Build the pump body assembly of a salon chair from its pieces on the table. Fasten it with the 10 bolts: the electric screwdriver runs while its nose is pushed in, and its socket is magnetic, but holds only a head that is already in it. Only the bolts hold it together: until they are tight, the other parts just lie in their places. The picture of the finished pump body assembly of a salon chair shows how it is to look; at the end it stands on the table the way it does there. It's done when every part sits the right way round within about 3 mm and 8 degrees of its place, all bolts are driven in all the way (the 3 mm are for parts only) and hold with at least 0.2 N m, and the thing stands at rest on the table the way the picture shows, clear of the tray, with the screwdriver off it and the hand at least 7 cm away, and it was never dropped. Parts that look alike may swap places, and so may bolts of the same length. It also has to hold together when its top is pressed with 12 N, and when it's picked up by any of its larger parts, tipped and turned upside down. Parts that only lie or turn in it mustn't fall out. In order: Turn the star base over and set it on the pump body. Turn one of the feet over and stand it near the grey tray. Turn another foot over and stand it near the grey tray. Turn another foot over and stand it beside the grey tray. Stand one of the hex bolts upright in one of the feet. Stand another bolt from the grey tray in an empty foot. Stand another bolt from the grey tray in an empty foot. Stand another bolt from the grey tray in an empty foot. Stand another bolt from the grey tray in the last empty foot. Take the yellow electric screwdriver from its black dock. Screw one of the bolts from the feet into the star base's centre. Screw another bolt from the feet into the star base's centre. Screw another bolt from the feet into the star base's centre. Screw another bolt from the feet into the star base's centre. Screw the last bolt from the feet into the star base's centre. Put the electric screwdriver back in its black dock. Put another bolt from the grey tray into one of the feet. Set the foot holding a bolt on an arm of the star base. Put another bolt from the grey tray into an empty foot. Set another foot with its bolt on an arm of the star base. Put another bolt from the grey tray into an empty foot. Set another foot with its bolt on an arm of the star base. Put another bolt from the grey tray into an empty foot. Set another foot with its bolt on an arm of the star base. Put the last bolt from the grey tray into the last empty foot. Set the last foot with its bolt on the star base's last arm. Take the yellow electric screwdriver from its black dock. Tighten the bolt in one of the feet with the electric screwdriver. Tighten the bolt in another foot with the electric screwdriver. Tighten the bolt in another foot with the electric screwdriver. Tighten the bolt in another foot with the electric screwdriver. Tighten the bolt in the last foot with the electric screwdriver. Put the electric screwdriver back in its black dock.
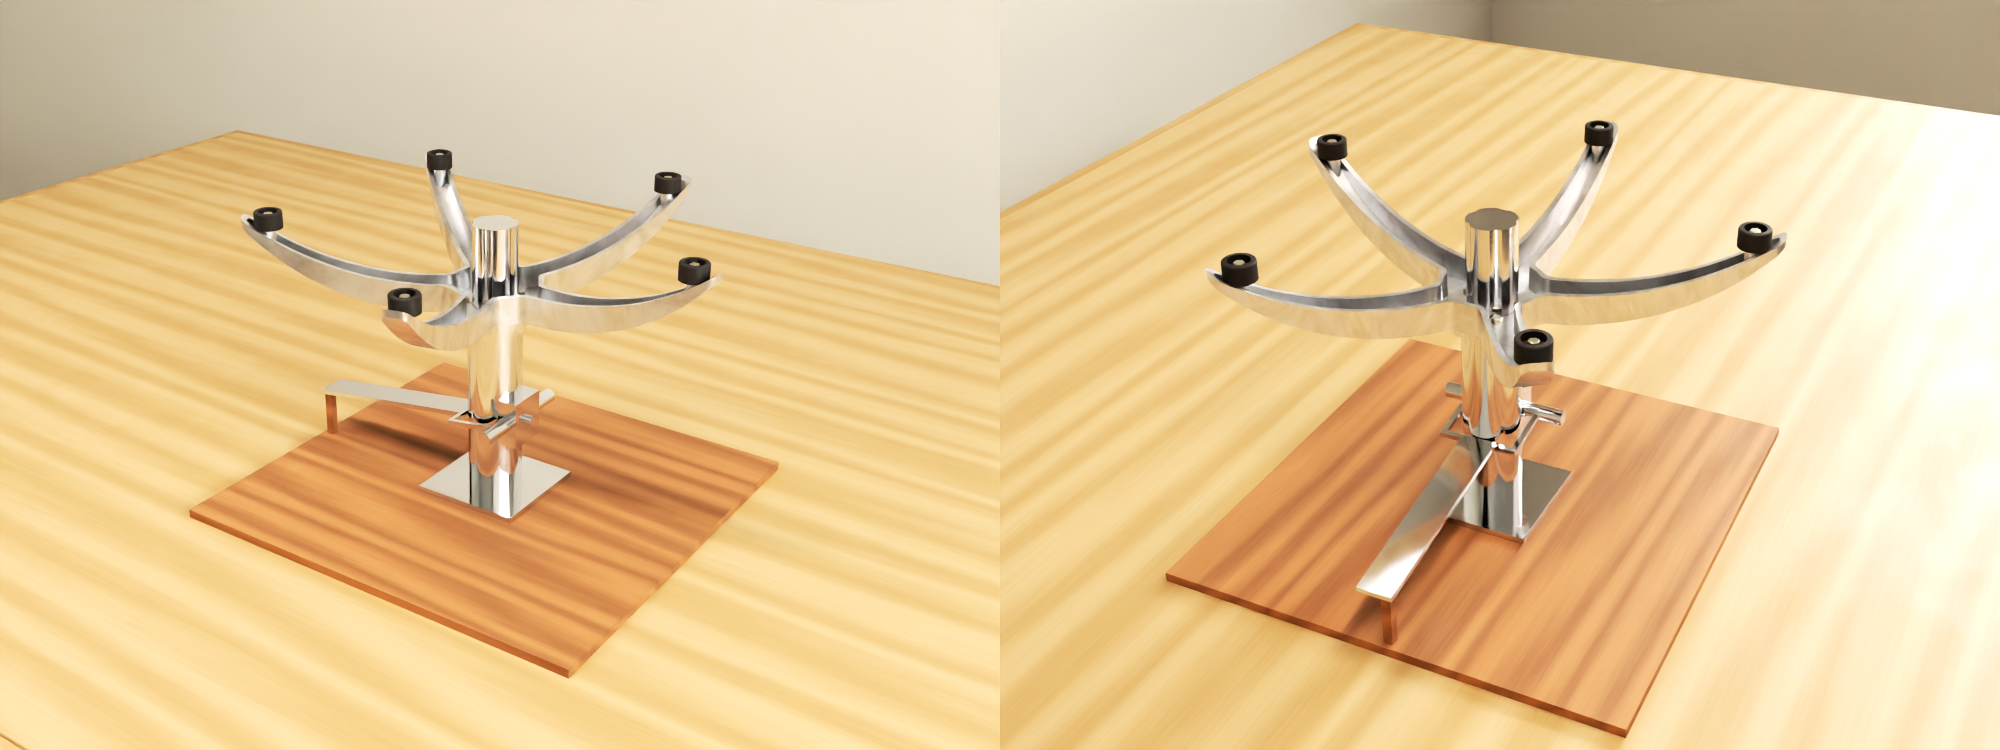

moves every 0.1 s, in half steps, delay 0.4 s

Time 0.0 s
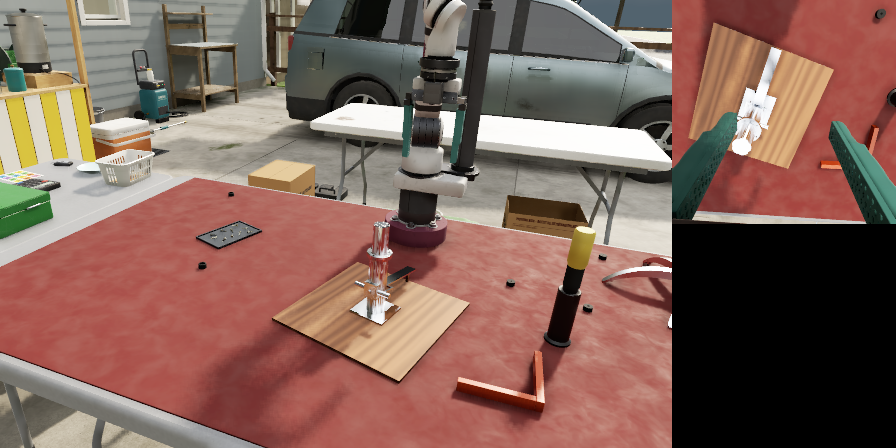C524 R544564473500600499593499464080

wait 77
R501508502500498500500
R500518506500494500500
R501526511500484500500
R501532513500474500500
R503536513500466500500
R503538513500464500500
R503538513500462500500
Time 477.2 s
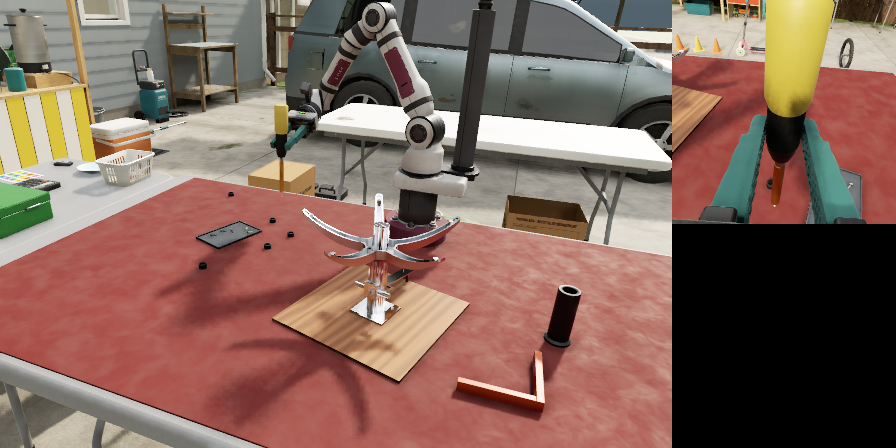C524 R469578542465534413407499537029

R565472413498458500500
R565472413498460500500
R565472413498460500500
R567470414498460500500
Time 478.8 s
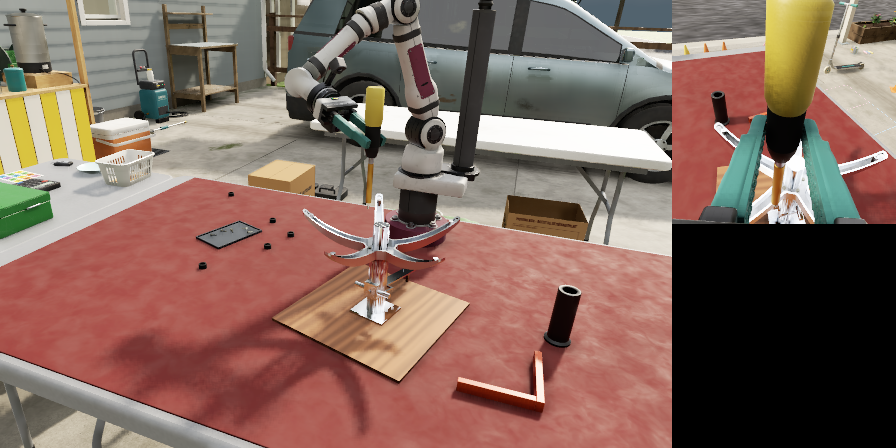C524 R522557471561534428424500435029

R516524477
R507540487
R503548497
R500548500
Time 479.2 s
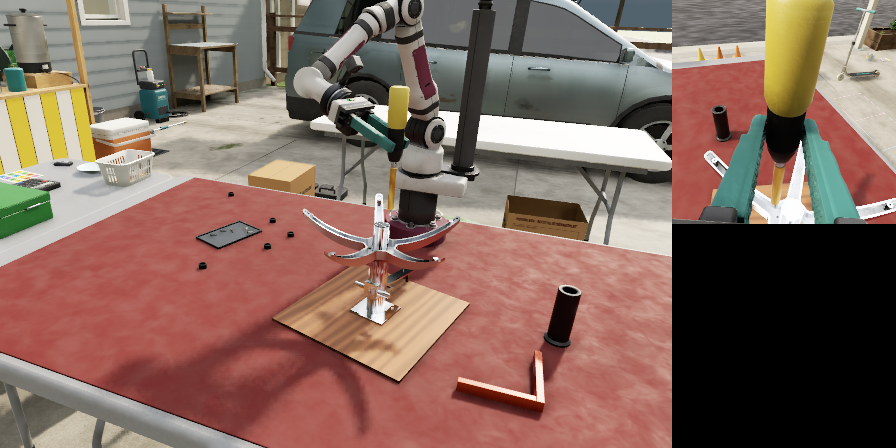C524 R530555460565534432428500431029

R500542500
R500532500
R500520500
hold
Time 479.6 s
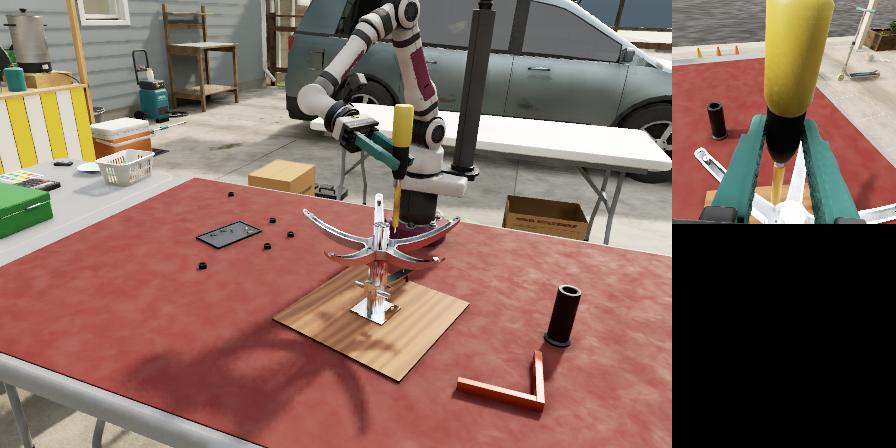C524 R532563457565533432428500431029

hold
hold
hold
hold
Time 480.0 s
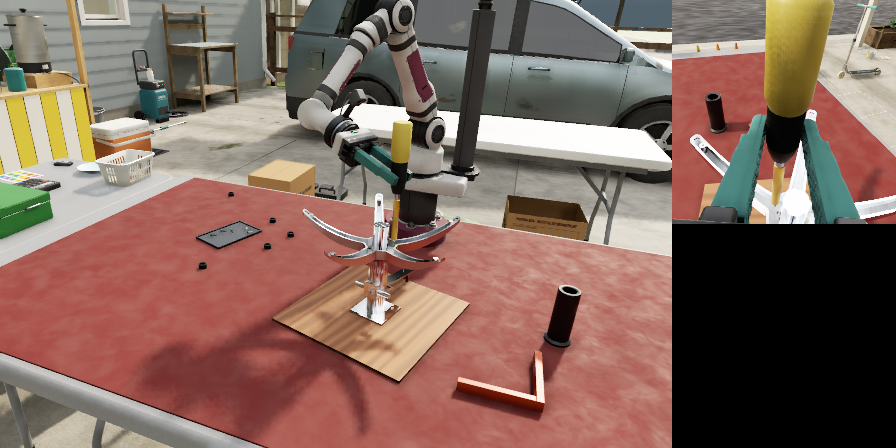C524 R532569457565533432428500431029

hold
hold
hold
hold
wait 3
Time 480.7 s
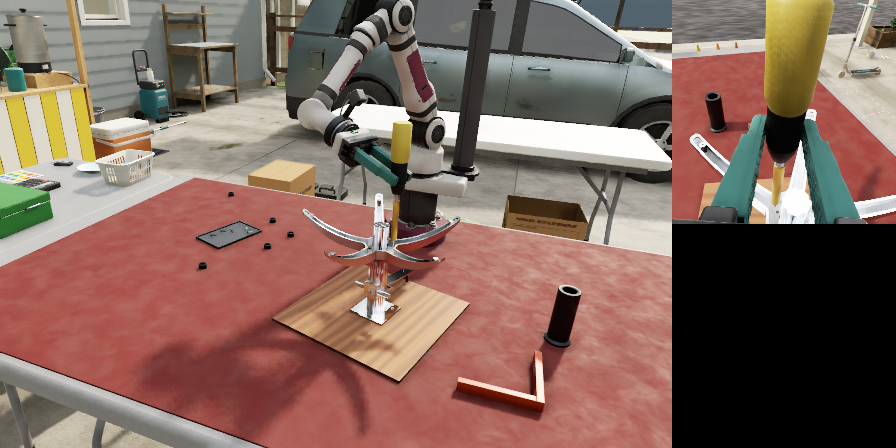C524 R532569457565533432428500431029

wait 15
R496502501
R492506500
R492508500
R496508499
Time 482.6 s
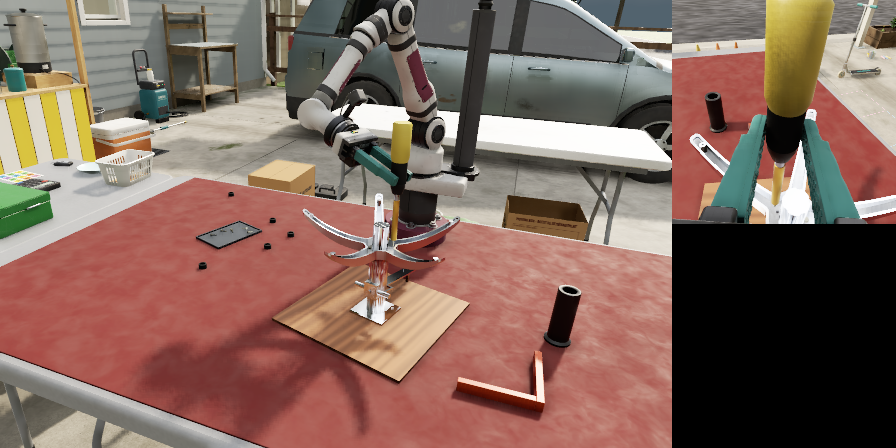C524 R532569457565533432428500431029

R498506500
R500504500
R500504500
R500504500
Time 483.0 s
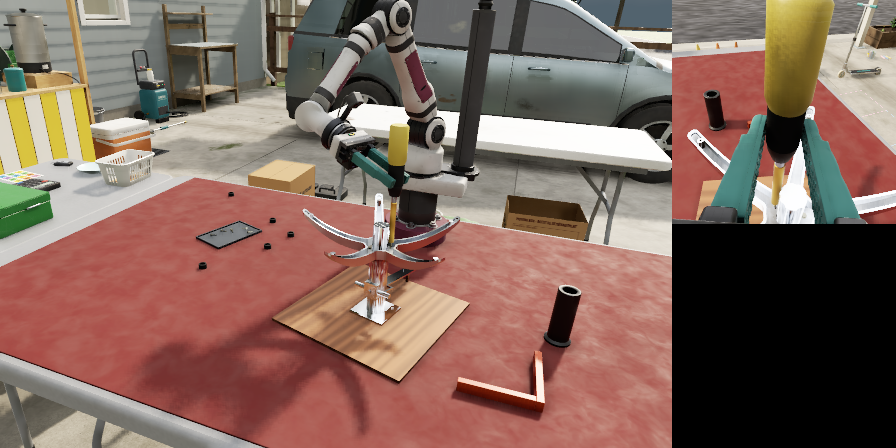C524 R531571457565533432428500431029

R500504500
hold
hold
R500500500
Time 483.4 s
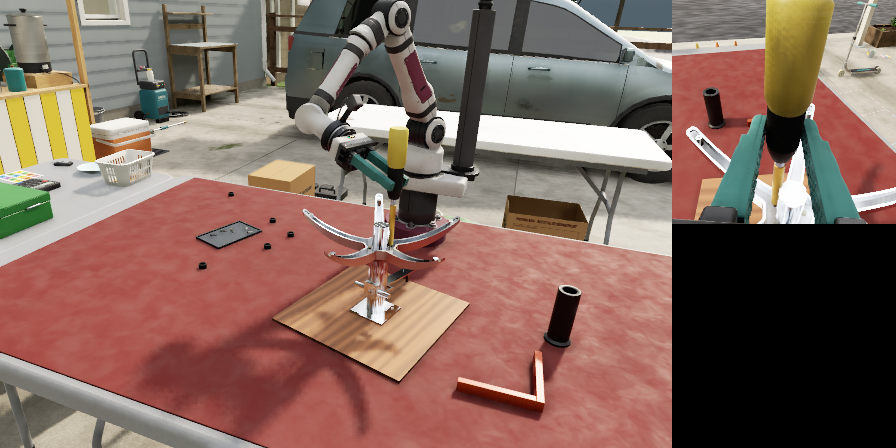C524 R531572456565534432428500431029

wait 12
R500502500
R500508500
R500510500
R500512500
R500512500
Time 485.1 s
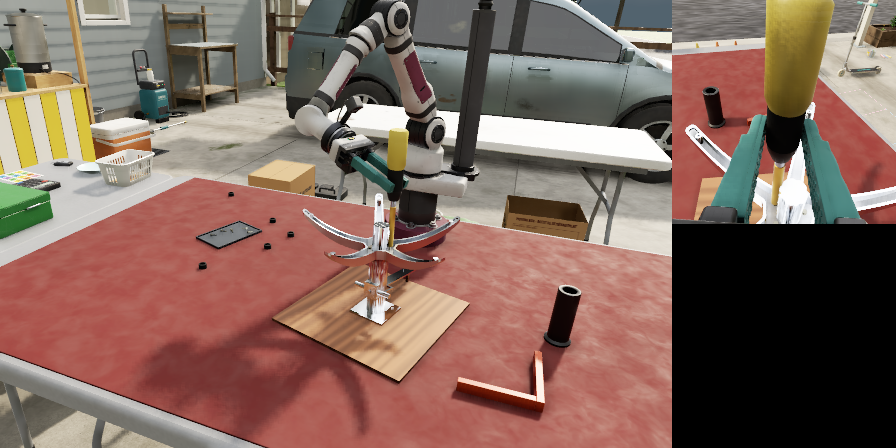C524 R531573457565534432428500431029

hold
hold
R502508500
hold
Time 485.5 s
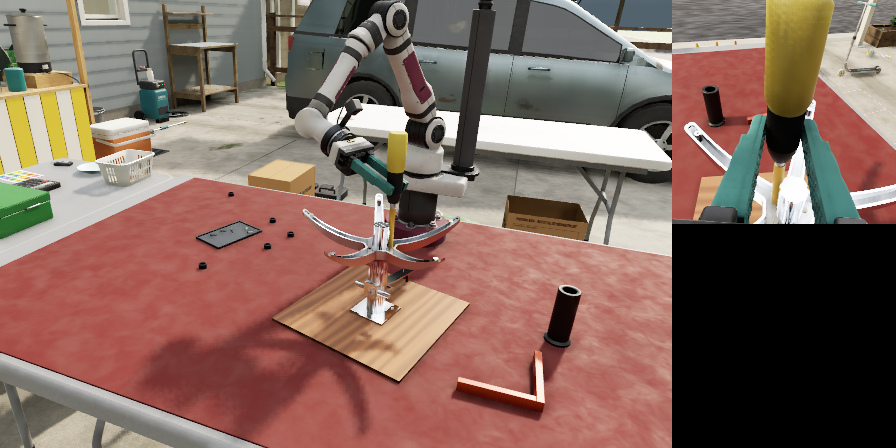C524 R531574457565533432428500431029

hold
R500506498
hold
hold
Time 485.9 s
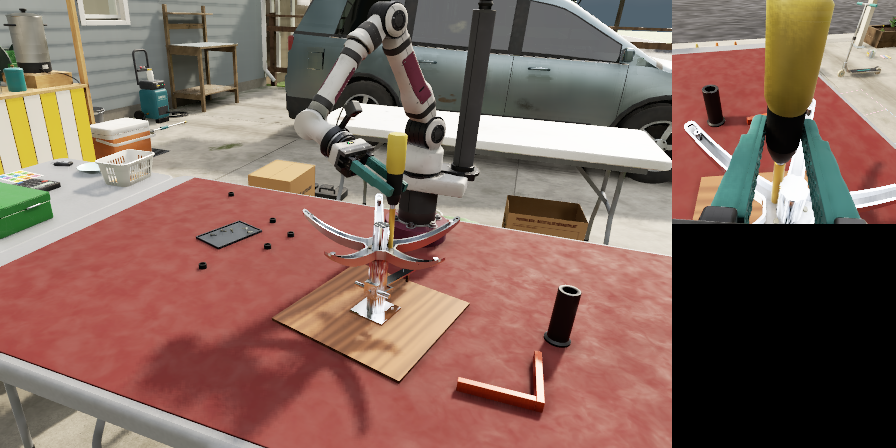C524 R531574457565533432428500431029

hold
hold
hold
hold
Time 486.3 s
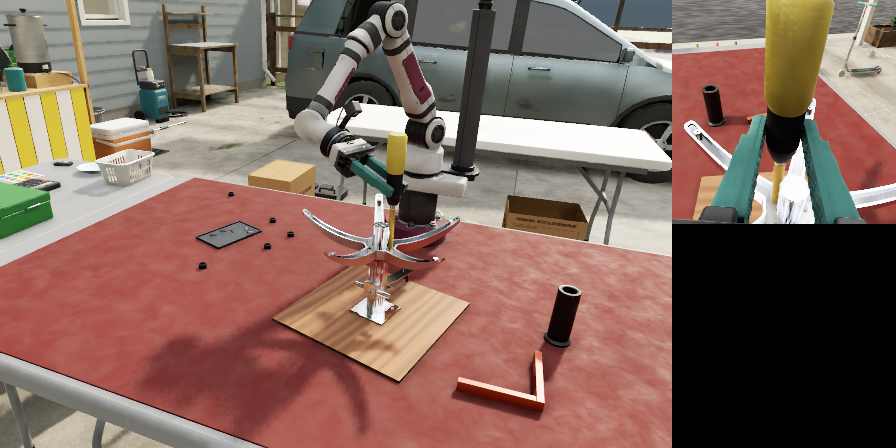C524 R531575457565533432428500431029

R502506500
hold
hold
hold
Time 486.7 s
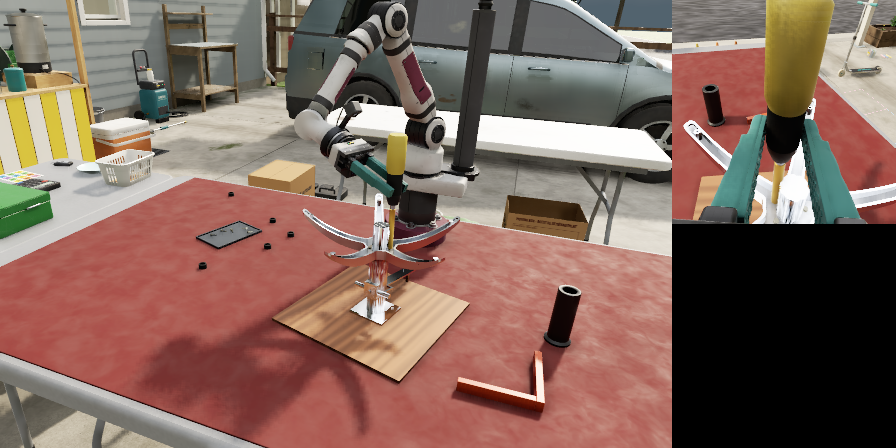C524 R531575457565533432428500431029

hold
R500506500
hold
hold
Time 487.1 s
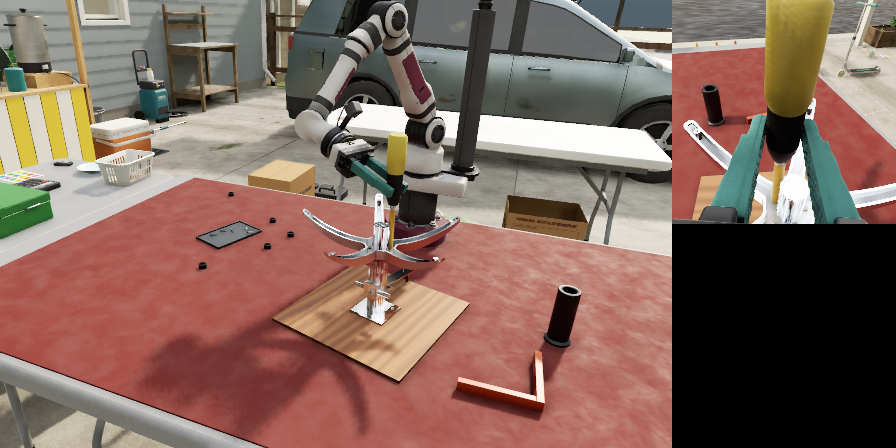C524 R531575457565533432428500431029

hold
hold
hold
R500506500
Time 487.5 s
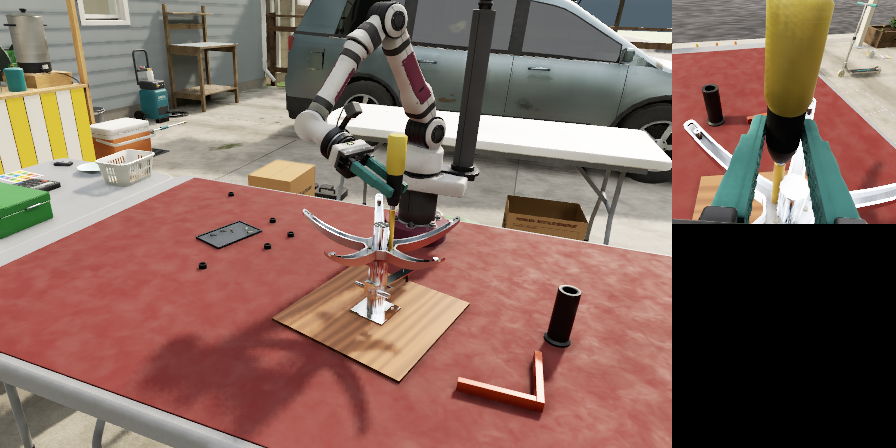C524 R531575457565533432428500431029

hold
hold
hold
hold
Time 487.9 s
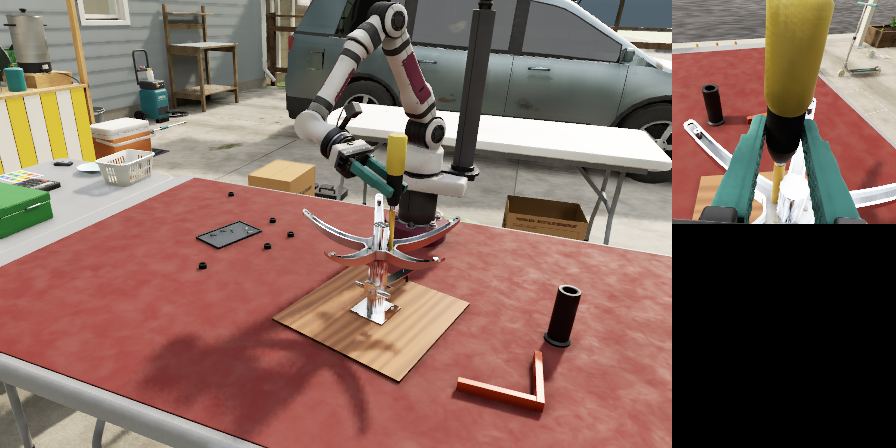C524 R531575457565533432428500431029

R500506500
hold
hold
hold
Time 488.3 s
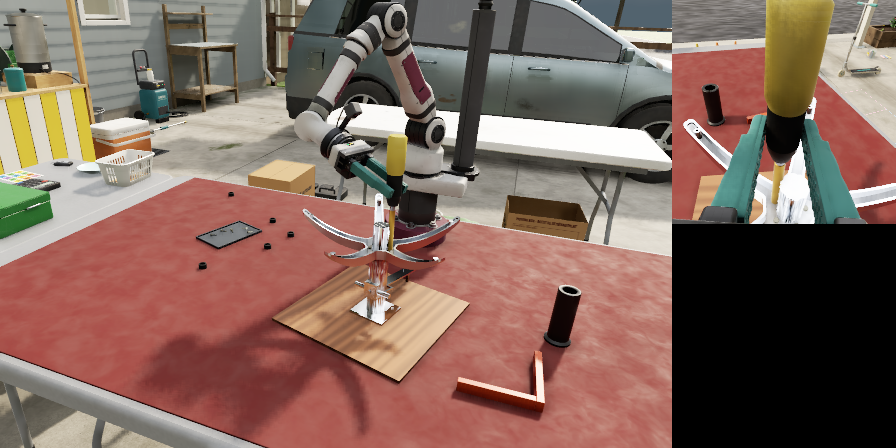C524 R531575457565533432428500431029

R500506500
hold
hold
hold
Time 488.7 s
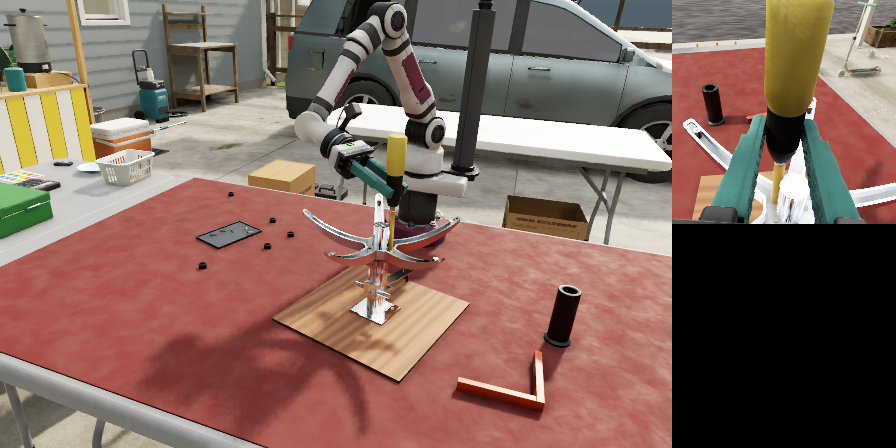C524 R531575457565533432428500431029

hold
hold
hold
R500506500
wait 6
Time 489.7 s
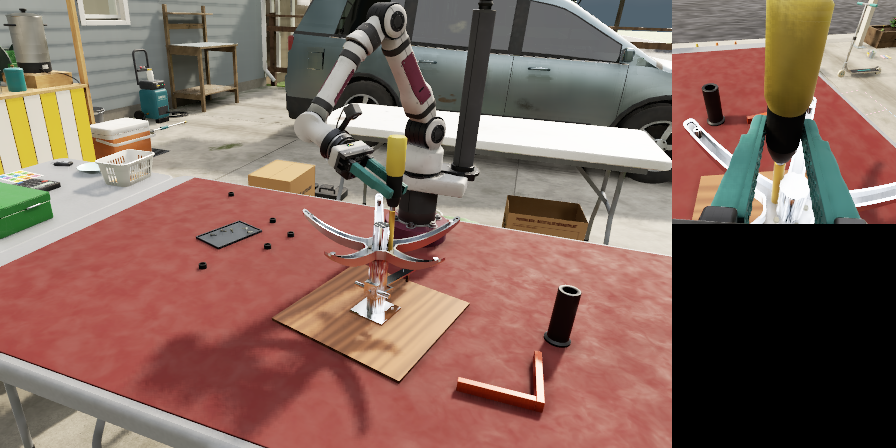C524 R531576457565533432428500431029

hold
hold
hold
hold
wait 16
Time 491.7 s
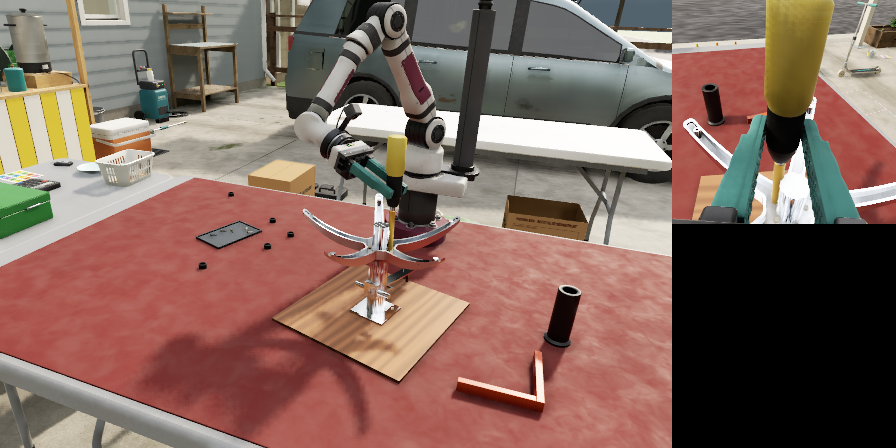C524 R531576457565533432428500431029

hold
hold
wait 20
R502502500
R502500500
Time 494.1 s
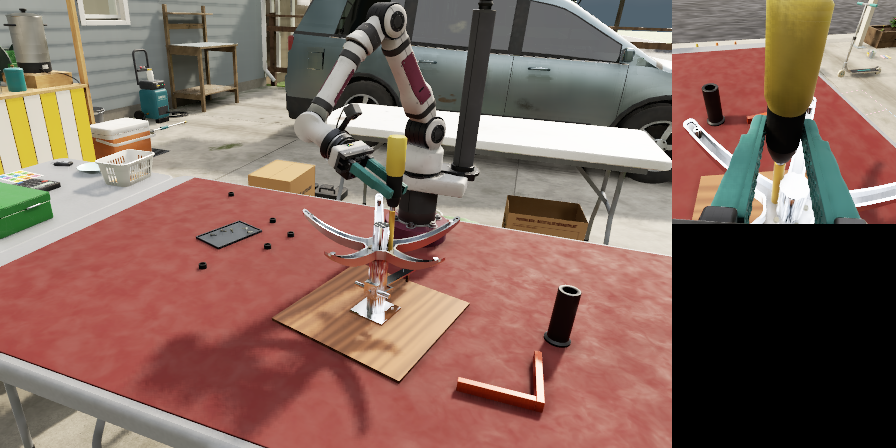C524 R531576457565533432428500431029

R502496500
R500492500
R502490500
R502484500
R502476500
R500468498
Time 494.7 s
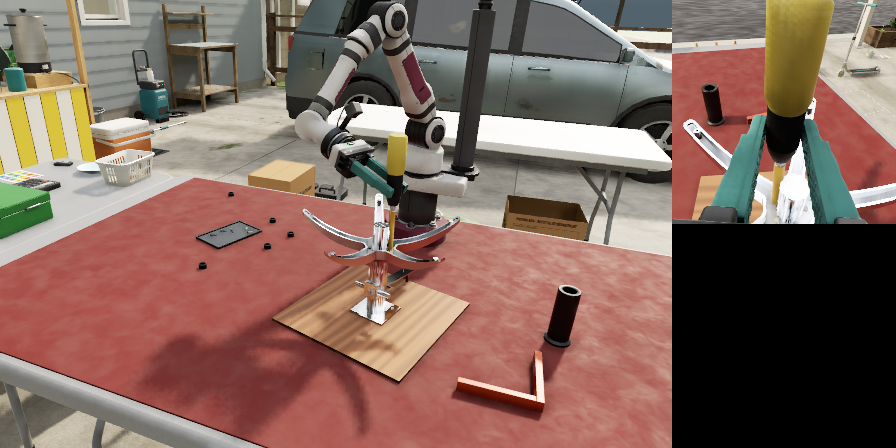C524 R531575457565533432428500431029

R499452498
R500438500
R504438499498498500500
R513450497498496501500
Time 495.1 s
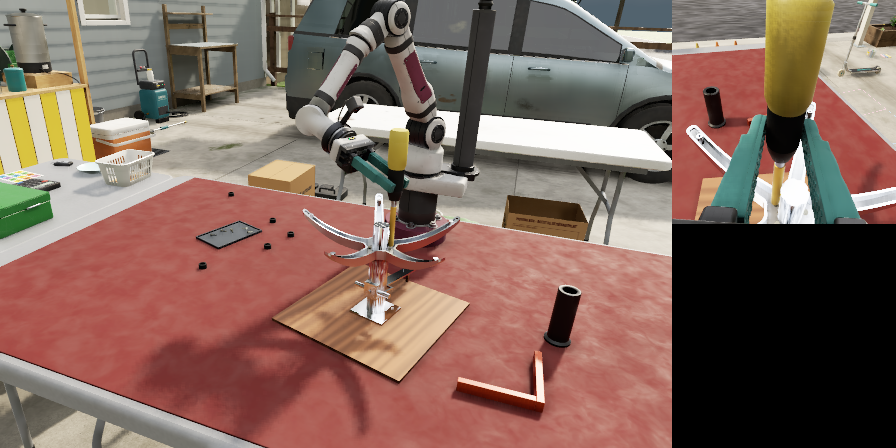C524 R531573457565534432428500431029

R526468496499492504500
R538484495499486506500
R550496496497474512500
R560504499498462518500
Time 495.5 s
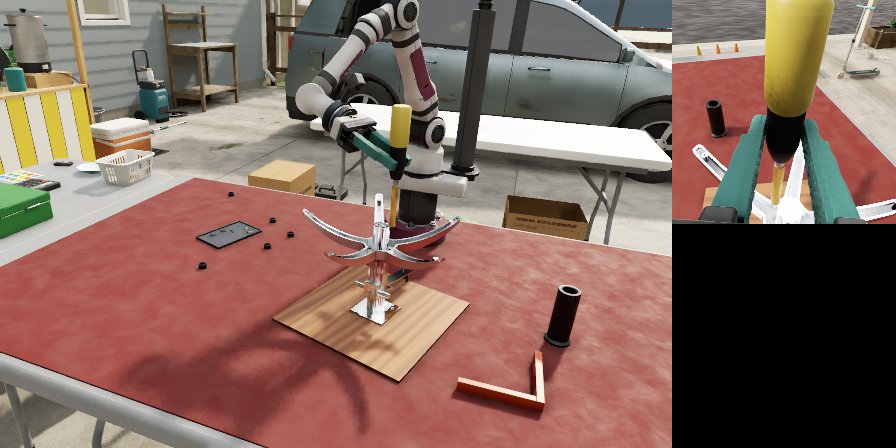C524 R531561456565534432428500431029

R569510505496448526500
R573514512495438530500
R572518518493430529500
R564520522491426529500
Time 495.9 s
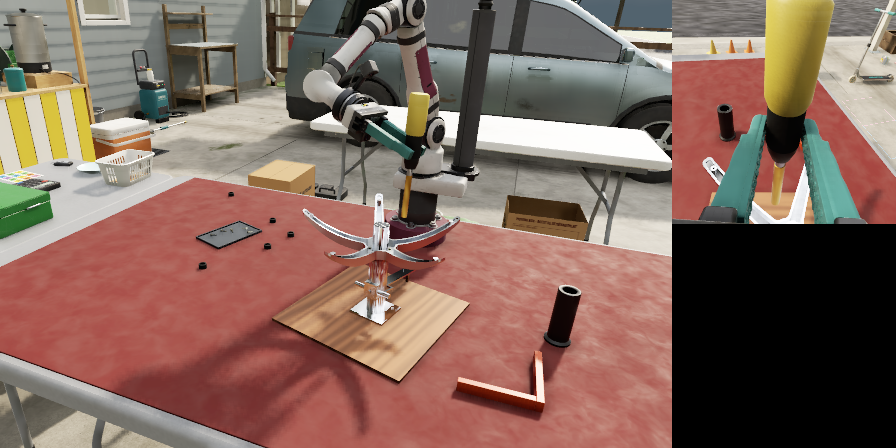C524 R539557456570537439436495424029

R555522528489424526500
R546522530489424526500
R538524530490422524500
R530524528490422522500
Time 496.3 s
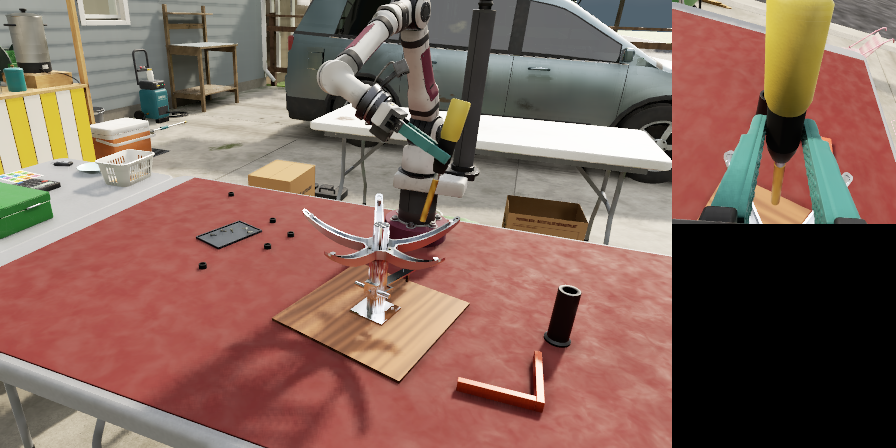C524 R553560458580551470475483405029

R524524527491422520500
R516522525491420518500
R510520519492420516500
R505518514492420516500
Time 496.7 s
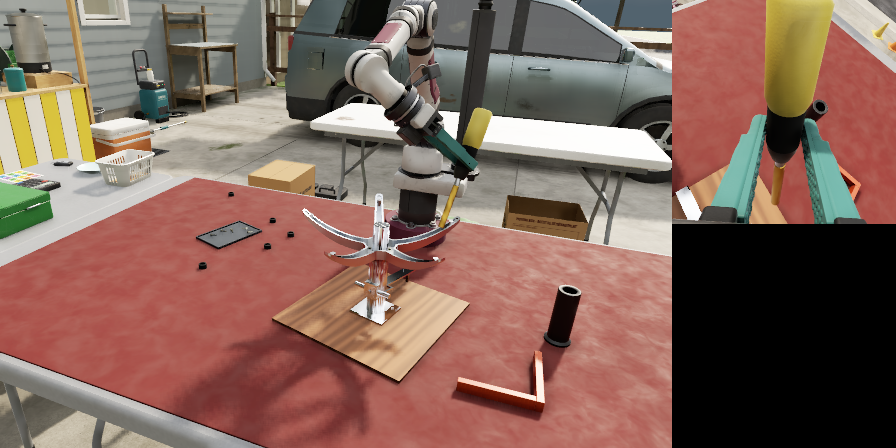C524 R562565463575566508531476408029

R500516506494420517500
R496514499496420516500
R496512493498420516500
R497508487498420516500
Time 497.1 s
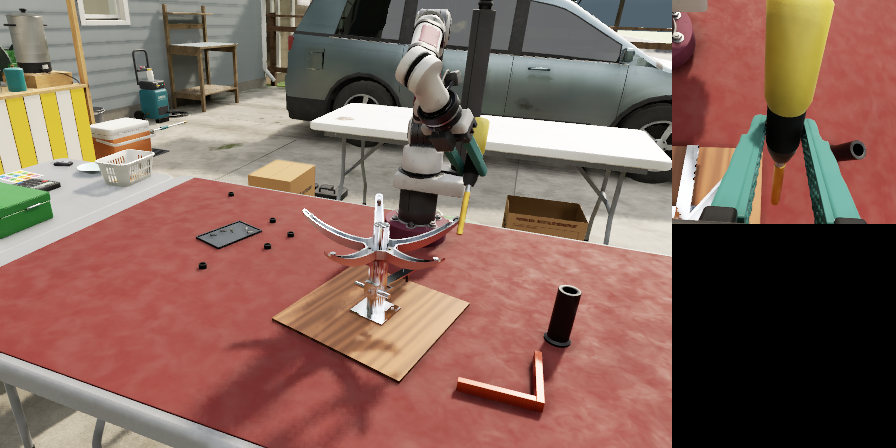C524 R565569468550577540578479442029

R500506477499420514500
R503502472500422515500
R507500465502422517500
R510500459501420519500
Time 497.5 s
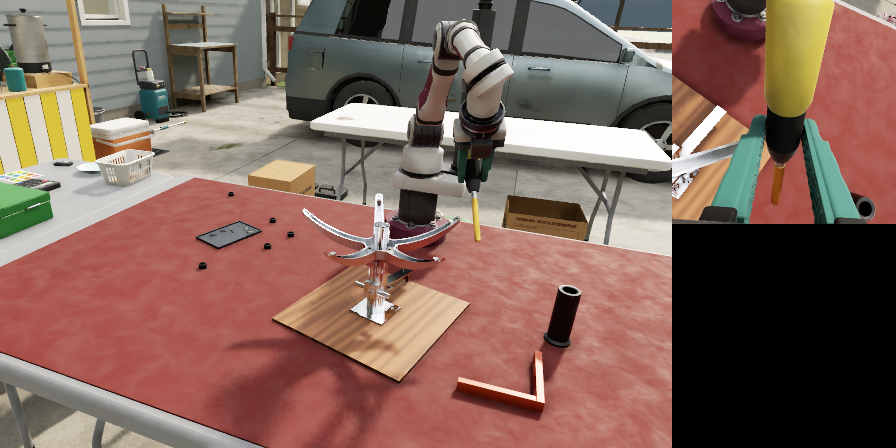C524 R565572468513582555599488495029

R518500455503420521500
R526496453505422522500
R534494449504422524500
R540494448504422526500
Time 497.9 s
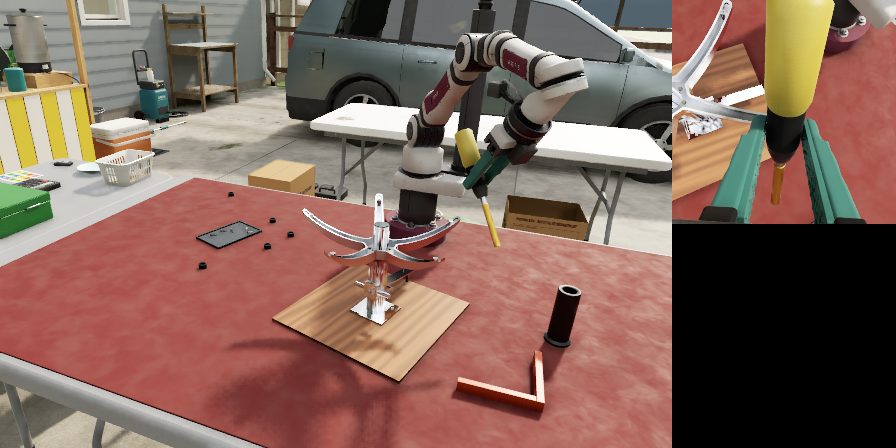C524 R566573462472582551587498550029

R550496451503424528500
R562496452503424530500
R571496456502426532500
R576498459502428533500
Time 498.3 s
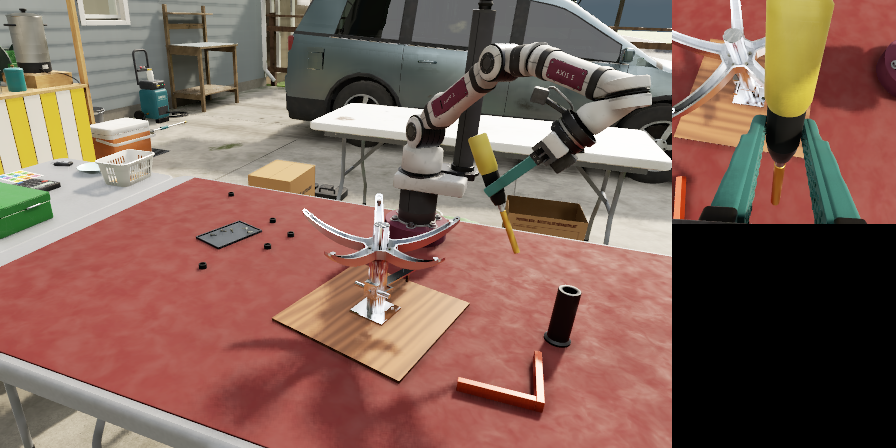C524 R570573453441574531552506585029

R578500468500434533500
R579504474499444529500
R573508481498458522500
R562514485498470516500
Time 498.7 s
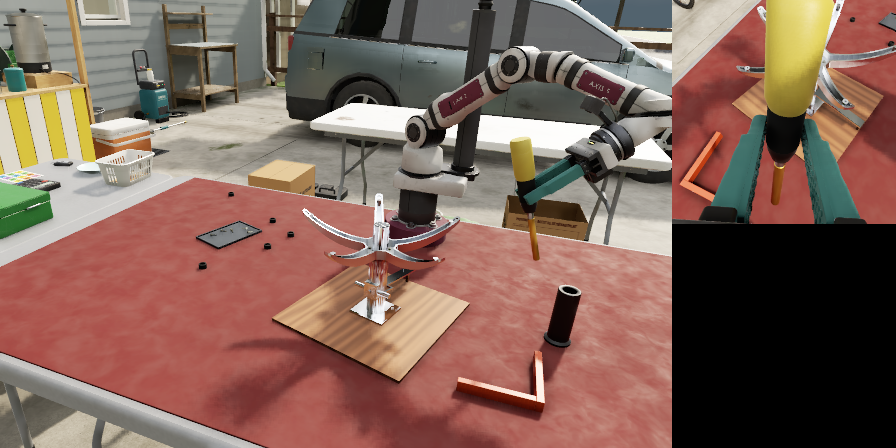C524 R584572442418557489493508599029

R547524487498480510500
R529532491499490506500
R516532496
R506526500500498500500
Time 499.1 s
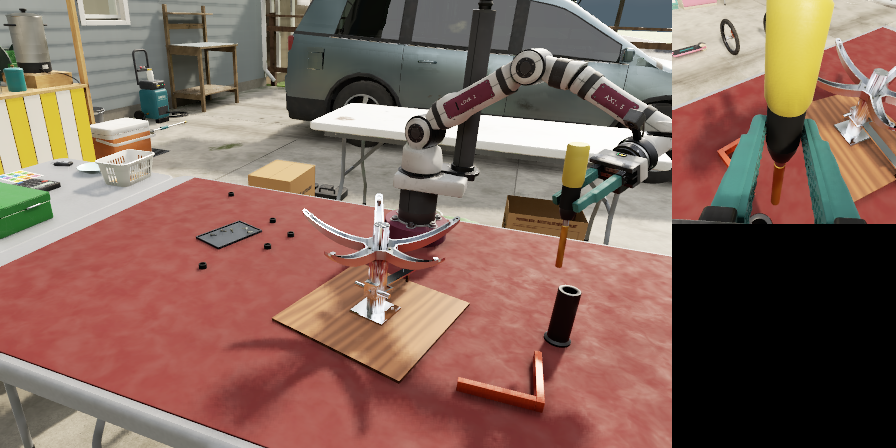C524 R600573437419539457453502588029

R502516500
R500506500
hold
hold
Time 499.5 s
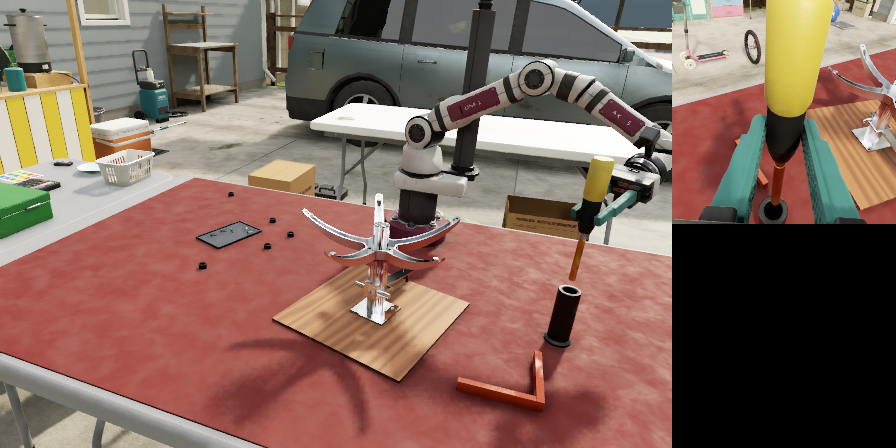C524 R607578435421534449445500584029

hold
hold
hold
hold
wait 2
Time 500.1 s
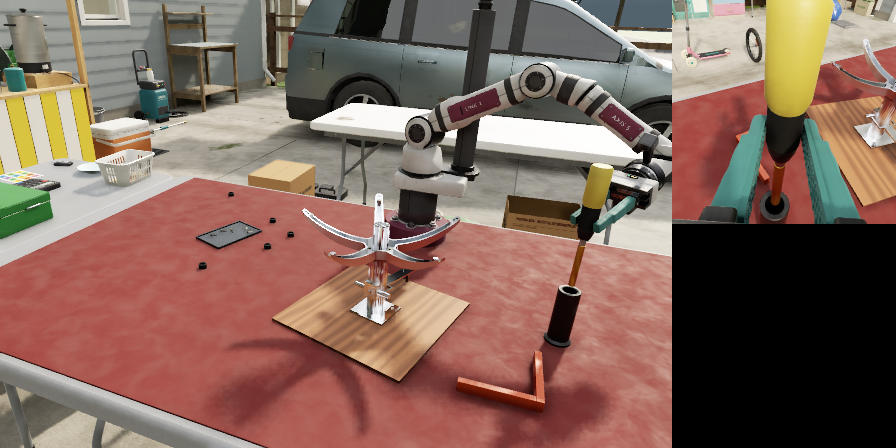C524 R607580435422534448445500583029

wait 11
R500500500
R500510500
R500520502500500502500
R500536502
R500546500
R500552500
R500554500
R500554500
R500552500
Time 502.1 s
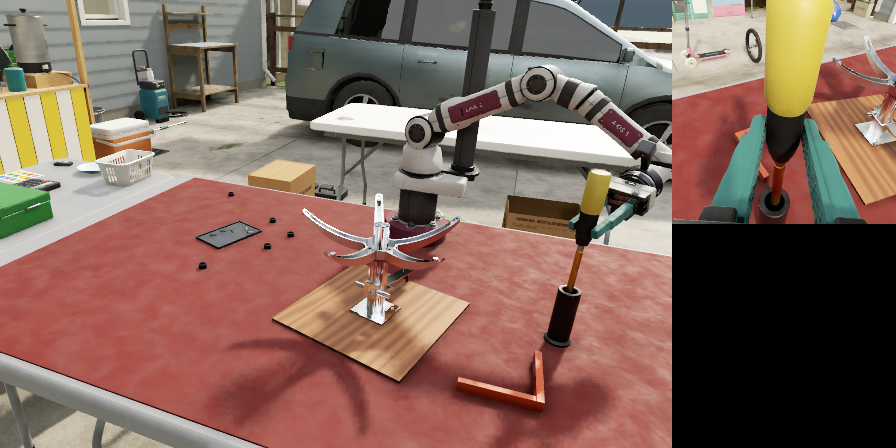C524 R607583435421534448445500583029

R500550500
R502546500
R500538500
R500528500
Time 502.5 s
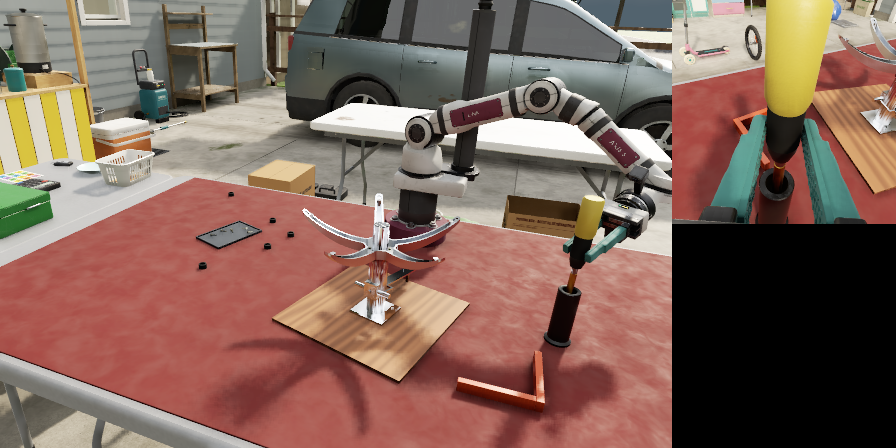C524 R607594435421533448445500584029

R500518500
R502510500
R500506500
R500504500
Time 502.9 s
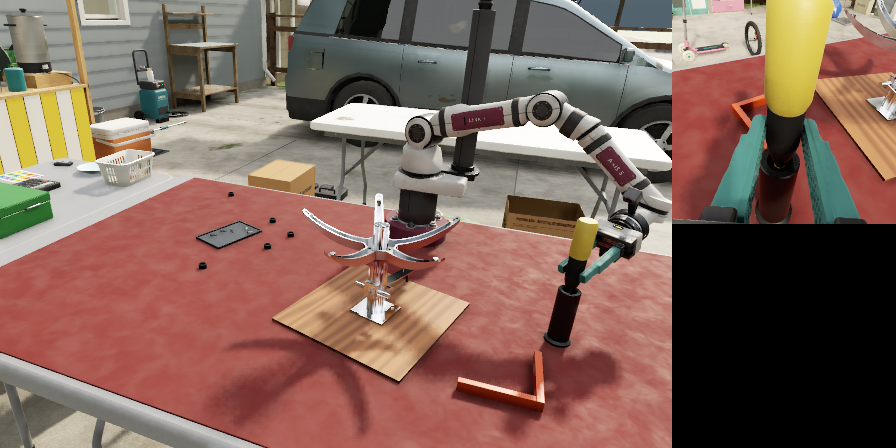C524 R607605435421533448445500584029

hold
hold
R500500502
hold
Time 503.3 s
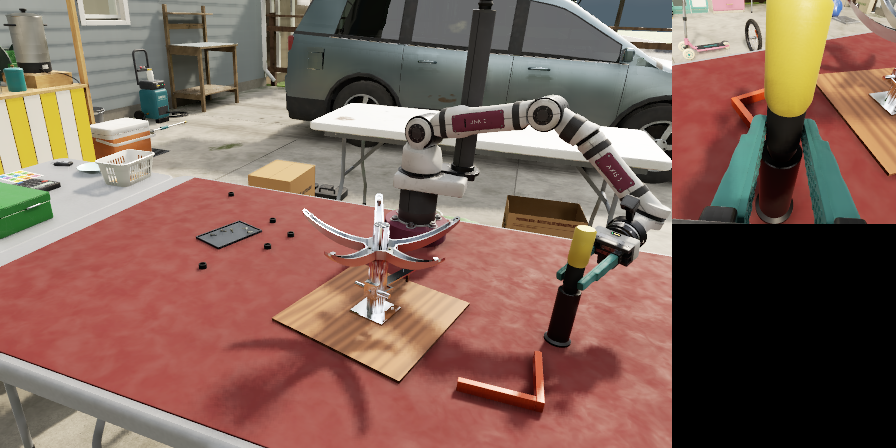C524 R607608435421534448445500583029

hold
hold
hold
hold
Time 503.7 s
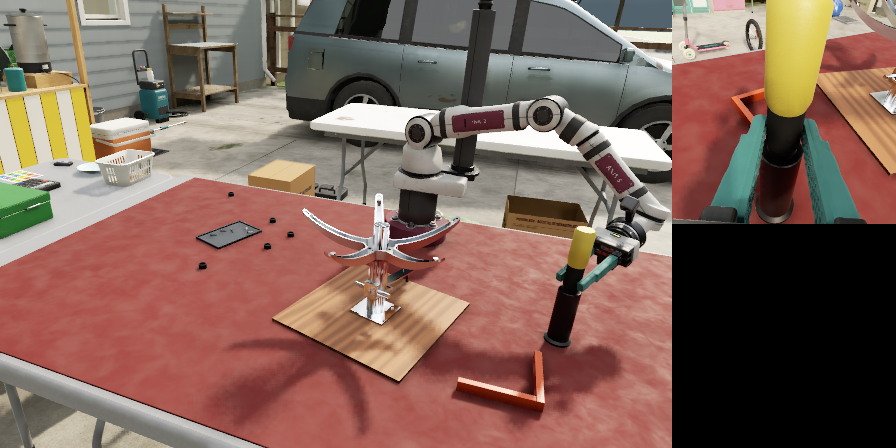C524 R607609435421534448445500583029

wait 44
R500500500500502500523
hold
hold
hold
hold
R503500503
R509500506
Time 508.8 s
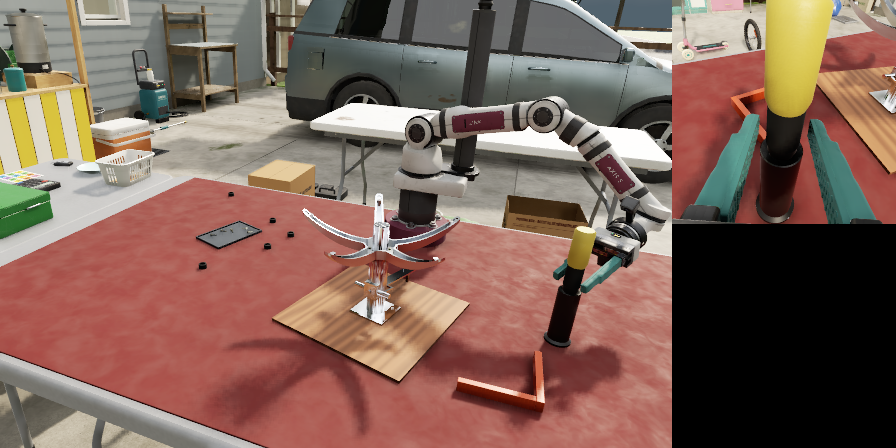C524 R607609435421534449445500584042

R518502511
R525502515
R525498517
R523496516
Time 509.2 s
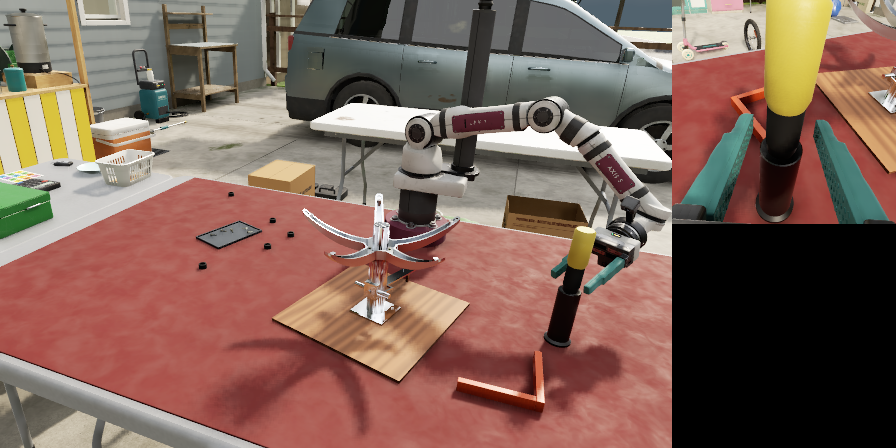C524 R608609436421534449445500584052

R524494520
R524492529502502499500
R509490537503506497500
R491492545503510495500
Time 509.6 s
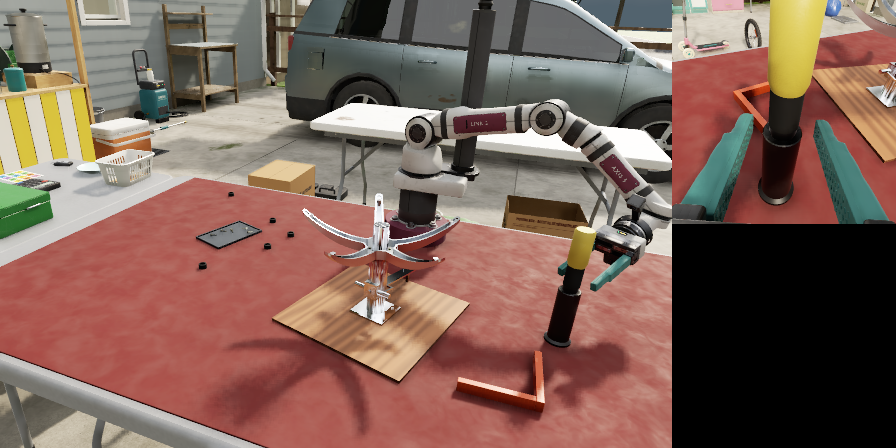C524 R612609438421534449445500584052

R467490558506516493500
R445488569506522491497
R423484575505528489507
R409482576505532489495
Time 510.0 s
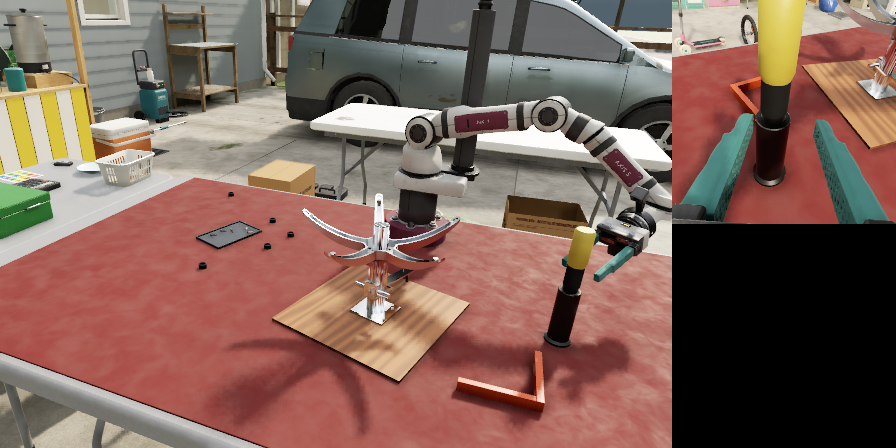C524 R616607445420535451447500585052

R399482572503538486500
R399482565501540488490
R397482563499544487500
R397482565497546487496
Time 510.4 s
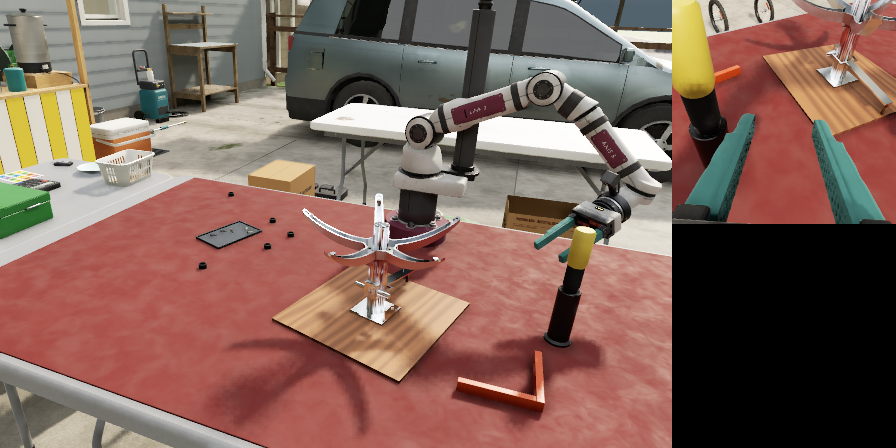C524 R603604459417543464460500592049

R399484565495550486500
R400488568495554486495
R406490571494558484500
R411494576490562483496
